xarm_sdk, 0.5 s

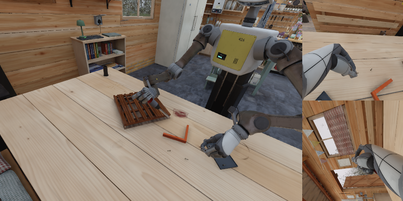R 799 57 306, 9 68 72, 96 14 -25, 0, tips 25 82 120, 25 84 100, 6 44 76, -12 36 69. L 670 311 113, 24 -59 -77, -88 -47 8, 0, tips 19 -45 123, 20 -55 123, 7 -47 76, -11 -44 67. Base. Camera 1104 475 605, -50 -65 -57, -83 55 9
right.set_servo_cartesian([799.0, 57.2, 306.0, -19.4, -39.8, -68.7])
right.set_gripper_position(0)
right.move_thumb(25.0, 82.3, 120.3)
right.move_index(25.1, 84.0, 100.2)
right.move_middle(5.9, 43.8, 75.6)
right.move_ring(-11.8, 36.4, 69.2)
left.set_servo_cartesian([669.8, 311.2, 112.9, 173.9, -39.4, -58.1])
left.set_gripper_position(0)
left.move_thumb(18.7, -45.2, 122.7)
left.move_index(19.8, -54.8, 123.3)
left.move_middle(6.6, -47.2, 75.7)
left.move_ring(-10.6, -44.2, 67.3)
base.move(0.0, 0.0, 0.0)

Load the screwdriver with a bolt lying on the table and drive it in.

right.set_servo_cartesian([740.5, -14.1, 320.6, 2.7, -56.5, -83.4])
right.set_gripper_position(4)
right.move_thumb(28.2, 96.1, 108.9)
right.move_index(24.8, 78.2, 98.9)
right.move_middle(5.9, 45.0, 71.9)
right.move_ring(-12.8, 39.1, 65.4)
left.set_servo_cartesian([683.3, 321.6, 90.3, 178.2, -28.0, -69.7])
left.move_thumb(17.6, -41.3, 122.5)
left.move_index(18.9, -61.2, 123.5)
left.move_middle(6.7, -46.8, 80.7)
left.move_ring(-10.6, -43.2, 71.3)
